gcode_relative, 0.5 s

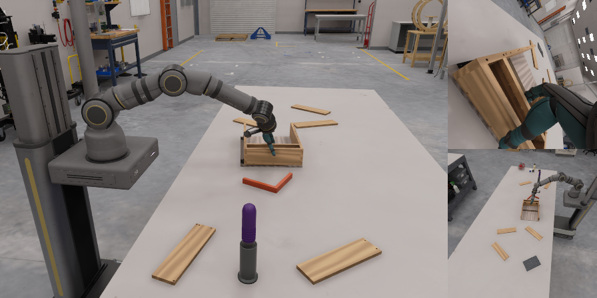R 618 235 67, 34 4 -94, -14 99 0, 78, tips 13 -6 104, 18 84 105, 3 84 105. Base. Camera 659 -1028 607, -17 90 -40, 98 18 -1

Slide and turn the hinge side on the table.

G91 G1 X0.0 Y0.0 Z0.0 A0.0 B0.0 C0.0 S44.0
M100 (thumb) 0.0 19.0 0.3
M100 (index) 0.0 -18.5 0.2
M100 (middle) 0.1 -18.3 0.1
